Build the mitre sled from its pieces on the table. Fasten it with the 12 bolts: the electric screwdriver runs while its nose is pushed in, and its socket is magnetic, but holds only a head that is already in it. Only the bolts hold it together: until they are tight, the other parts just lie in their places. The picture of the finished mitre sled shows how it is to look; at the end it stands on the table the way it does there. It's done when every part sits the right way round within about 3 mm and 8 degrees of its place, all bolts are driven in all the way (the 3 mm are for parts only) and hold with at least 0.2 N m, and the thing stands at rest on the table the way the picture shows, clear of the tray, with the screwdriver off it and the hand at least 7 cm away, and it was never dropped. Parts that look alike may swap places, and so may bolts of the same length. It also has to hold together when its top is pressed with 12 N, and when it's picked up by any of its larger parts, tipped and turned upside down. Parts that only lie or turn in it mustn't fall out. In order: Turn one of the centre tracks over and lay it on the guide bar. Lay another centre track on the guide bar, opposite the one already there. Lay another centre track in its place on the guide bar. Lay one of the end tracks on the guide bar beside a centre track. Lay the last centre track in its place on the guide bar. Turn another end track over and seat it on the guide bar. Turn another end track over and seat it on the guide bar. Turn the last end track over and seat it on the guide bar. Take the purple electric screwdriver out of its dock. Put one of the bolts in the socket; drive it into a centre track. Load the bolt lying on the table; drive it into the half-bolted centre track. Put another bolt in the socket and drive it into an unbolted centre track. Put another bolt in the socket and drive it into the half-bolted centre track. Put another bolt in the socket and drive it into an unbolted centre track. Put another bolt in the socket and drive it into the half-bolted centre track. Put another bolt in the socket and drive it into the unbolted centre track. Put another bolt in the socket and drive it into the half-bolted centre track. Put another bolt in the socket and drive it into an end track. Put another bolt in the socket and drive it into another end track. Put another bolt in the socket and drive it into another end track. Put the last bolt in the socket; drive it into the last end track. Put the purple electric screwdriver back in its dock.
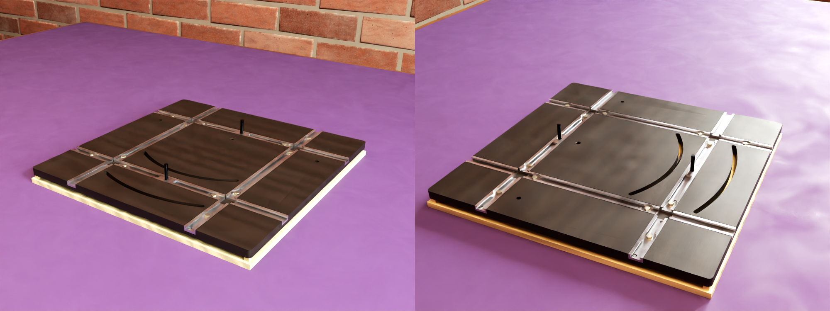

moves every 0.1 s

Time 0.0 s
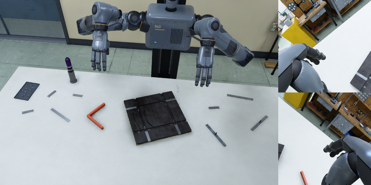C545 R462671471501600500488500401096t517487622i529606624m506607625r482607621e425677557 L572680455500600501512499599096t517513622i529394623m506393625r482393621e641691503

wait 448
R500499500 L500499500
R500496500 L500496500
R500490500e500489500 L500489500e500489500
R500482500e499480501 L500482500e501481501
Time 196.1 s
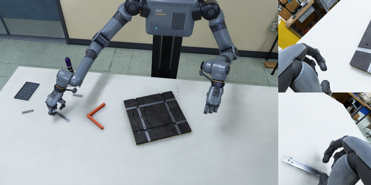C545 R385760465501600499428499430012t517527607i526566609m506544575r487540567e443706564 L591732445500600500527500596010t517472608i526435609m506456575r487460567e640715542

R501504499
R501505499
R501505500
R501505500
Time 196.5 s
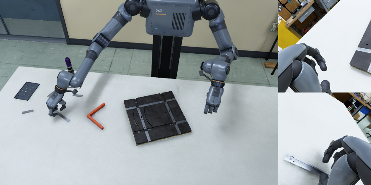C545 R386762465501600499428500430012t517527607i526566609m506544575r487540567e443706563 L591732445500600500527500596010t517472608i526435609m506456575r487460567e640715542

R501505500500501499500
R501505499
R500506499
R500506500
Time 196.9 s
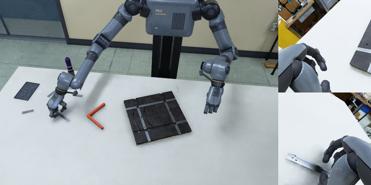C545 R386764465502600499428500431012t517527607i526566609m506544575r487540567e444707562 L591732445500600500527500596010t517472608i526435609m506456575r487460567e640715542

R500505500
R500505501
R500505500
R500506500
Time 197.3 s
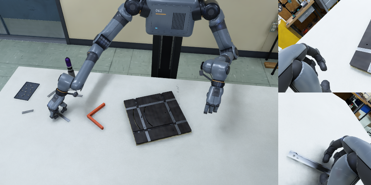C545 R386767465501600499427500431012t517527607i526566609m506544575r487540567e445707562 L591732445500600500527500596010t517472608i526435609m506456575r487460567e640715542

R500506500
R500506500
R500500500
hold
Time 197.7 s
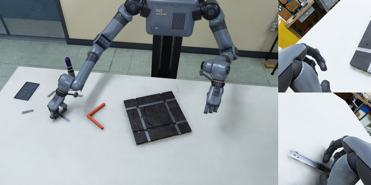C545 R386767465501600499428500431012t517527607i526566609m506544575r487540567e445707561 L591732445500600500527500596010t517472608i526435609m506456575r487460567e640715542

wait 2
R500500501
hold
Rt500503500i500497500
Rt500505500i500495500
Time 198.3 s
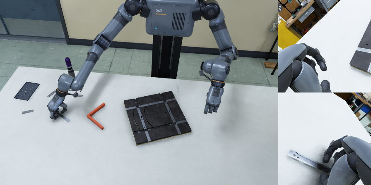C545 R386767465501600499428500431011t517527607i526565609m506544575r487540567e445707561 L591732445500600500527500596010t517472608i526435609m506456575r487460567e640715542

R500501500
Ri500495500
Ri500495500
Rt500501500
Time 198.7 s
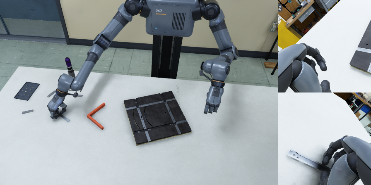C545 R386767465501600499427500431004t517532607i525559609m506544575r487540567e445707561 L591732445500600500527500596010t517472608i526435609m506456575r487460567e640715542

Rt500502500i500496500
Rt500499500i500499500
Rm500500498r500500498
Rt500500499m500500497r500500497
Rt500502500i500498500
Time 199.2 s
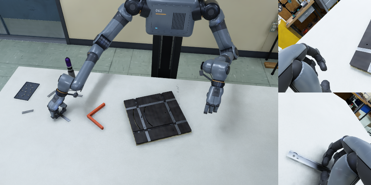C545 R386767465501600499427500431003t517531607i525557609m506544573r487540565e445707561 L591732445500600500527500596010t517472608i526435609m506456575r487460567e640715542

Rm500500497r500500498
hold
Ri500498499
hold
hold
Rr500501499
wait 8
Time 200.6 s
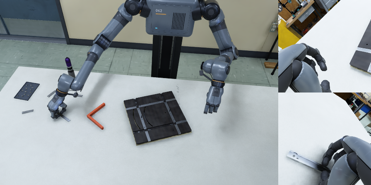C545 R386767465501600499427500431002t517532607i525557609m506544571r487541562e445707561 L591732445500600500527500596010t517472608i526435609m506456575r487460567e640715542

R500498501
R501493501
R501485500
R501478500t501502499
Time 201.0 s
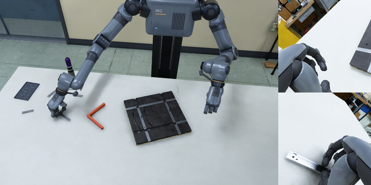C545 R386764465501600499428500431002t517532608i525556609m506544571r487541562e444707562 L591732445500600500527500596010t517472608i526435609m506456575r487460567e640715542

R504472500
R509471498
R516474497500499500500
R522480497
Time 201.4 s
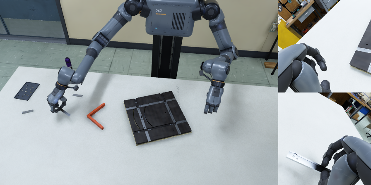C545 R390753464501600498428500431001t517532607i525557609m506544571r487541562e443706565 L591732445500600500527500596010t517472608i526435609m506456575r487460567e640715542

R530487495500498500500
R536493494
R539496493500498500500
R539495492500497500500
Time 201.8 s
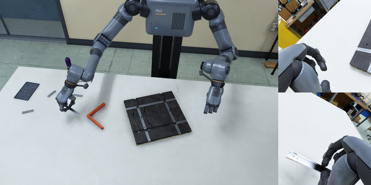C545 R405748462501600498430499429001t517532607i525557609m506544571r487541562e445709567 L591732445500600500527500596010t517472608i526435609m506456575r487460567e640715542

R540496492
R540497493501498499500e507505498
R540497493500497499500
R539497493500498500500
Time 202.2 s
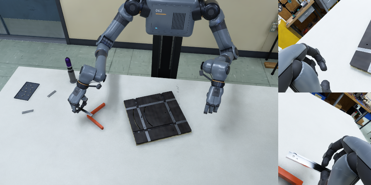C545 R423747458501600498432499426001t517532607i525557609m506544571r487541562e449712566 L591732445500600500527500596010t517472608i526435609m506456575r487460567e640715542

R541498493500498500500
R540497493500497500500
R540496494
R539496494501498500500
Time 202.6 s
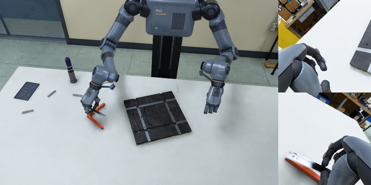C545 R441746455501600498435499424001t517532607i525557609m506544571r487541562e454715564 L591732445500600500527500596010t517472608i526435609m506456575r487460567e640715542

R539497493500497500500
R539497492500496499500e508502491
R539497493500494499500
R540498494500492500500
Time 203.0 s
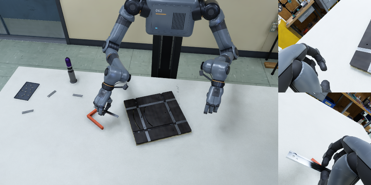C545 R458744452501600499440500420001t517532607i525557609m506544571r487541562e458717559 L591732445500600500527500596010t517472608i526435609m506456575r487460567e640715542

R540500494500491500500
R540502493500490500500
R540503493500488500500
R538504494500488499500
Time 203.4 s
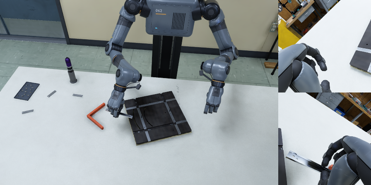C545 R476745449501600499453499412001t517532607i525557609m506544571r487541562e463718556 L591732445500600500527500596010t517472608i526435609m506456575r487460567e640715542

R538504494500488499500
R538504494500488500500
R539504494500488500500t500502500e507499490
R541504494500487500500
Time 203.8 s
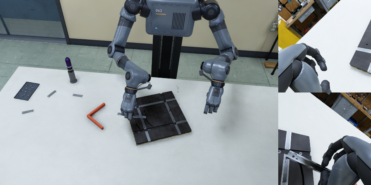C545 R493747446501600499470500405001t517532607i525557609m506544571r487541562e467718552 L591732445500600500527500596010t517472608i526435609m506456575r487460567e640715542

R540503493500487499500
R540503492500488499500t500502499
R539503493500488500500
R540504493499488500500
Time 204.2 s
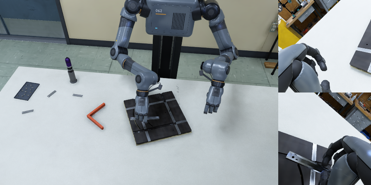C545 R511749443501600500489500401001t517533608i525557609m506544571r487541562e472717546 L591732445500600500527500596010t517472608i526435609m506456575r487460567e640715542

R538506494500489499500
R536506494500489499500
R529508495499491500500
R522510496499493500500i500498500
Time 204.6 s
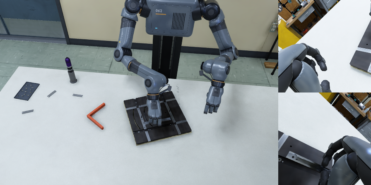C545 R526752440501600500504500400001t517532608i525557609m506544571r487541562e478716541 L591732445500600500527500596010t517472608i526435609m506456575r487460567e640715542

R513510497500496499500
R507510499500498499500
R503508501
R501505501e498499500
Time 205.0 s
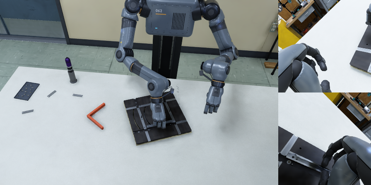C545 R531756439502600500509500400001t517533608i525556609m506544571r487541562e480716540 L591732445500600500527500596010t517472608i526435609m506456575r487460567e640715542

R500503500
hold
hold
hold
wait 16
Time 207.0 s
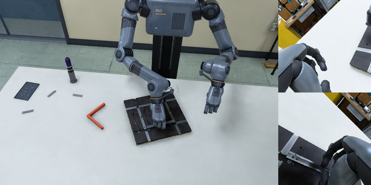C545 R531757439502600500509500400001t517533608i525556609m506544571r487541562e480716540 L591732445500600500527500596010t517472608i526435609m506456575r487460567e640715542

Ri500498498
hold
hold
Ri500498499
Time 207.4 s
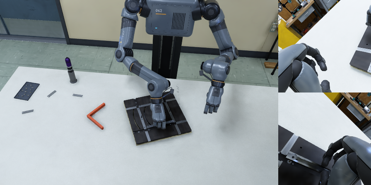C545 R531757439502600500509500400001t517532608i525556609m506544571r487541562e480716540 L591732445500600500527500596010t517472608i526435609m506456575r487460567e640715542

hold
hold
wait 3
R500501501
R500503501500501501500
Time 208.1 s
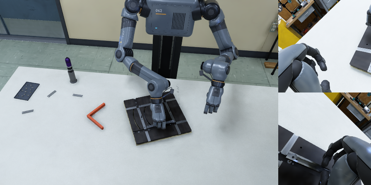C545 R531757439502600500509500400001t517532608i525556609m506544571r487541562e480716540 L591732445500600500527500596010t517472608i526435609m506456575r487460567e640715542

R500505501
R501506500500501500500
R501506500500501500500
R501505500500501500500
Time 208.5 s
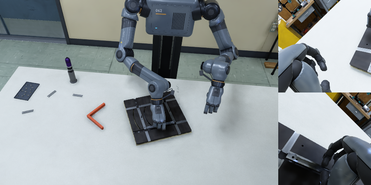C545 R531759439501600500507500400001t517532608i525556609m506544571r487541562e481716540 L591732445500600500527500596010t517472608i526435609m506456575r487460567e640715542

R500505500
R500506500
R500506500
R500505500
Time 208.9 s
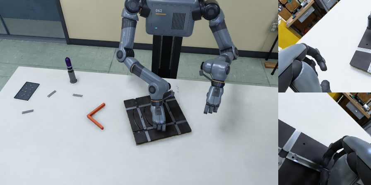C545 R531762439501600500507500400001t517533608i525556609m506544571r487541562e481716541 L591732445500600500527500596010t517472608i526435609m506456575r487460567e640715542

R500504501
R500500500
R500499500
hold
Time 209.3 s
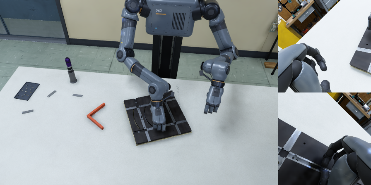C545 R531762439502600500507500400000t517534607i525555608m506544571r487541562e481716541 L591732445500600500527500596010t517472608i526435609m506456575r487460567e640715542

Ri500499500
hold
Ri500499500
Rt500501500i500499500
hold
Ri500499500
Rt500501500
Ri500499500
Rt500501500
hold
Rt500501500i500499500
hold
Rt500501500
Rt500501500
Ri500499500
Rt500501500
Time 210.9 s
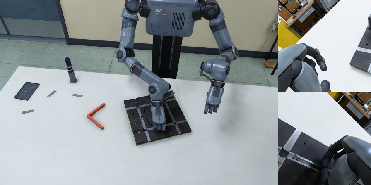C545 R531762439501600500507500400000t517537607i524551608m506544571r487541562e481716541 L591732445500600500527500596010t517472608i526435609m506456575r487460567e640715542

hold
Rt500501500
Ri500499500
hold
Rt500501500
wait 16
R500501501
Rt500499500i500502500m500500501r500499501
Rt500494501i501509501m500500503r500499503
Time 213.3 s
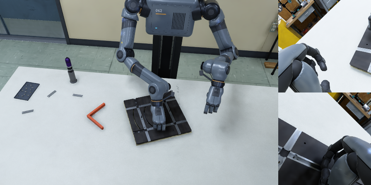C545 R531762439501600500507500400000t517538607i524551608m506544571r487541563e481716541 L591732445500600500527500596010t517472608i526435609m506456575r487460567e640715542

Rt500491501i501513501m500500504r500499504
Rt500490501i501512500
R500501500t500492501
Rt500494500
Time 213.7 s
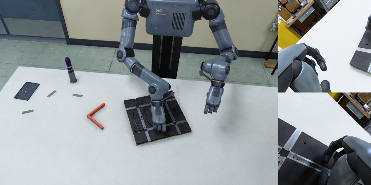C545 R531762439501600500507500400009t517528608i526564608m506544575r487540566e481716541 L591732445500600500527500596010t517472608i526435609m506456575r487460567e640715542

hold
R500500500
Rt500501500i500499500
Rt500502500m500500498r500500498
Rm500500497
Rt500502500r500500497
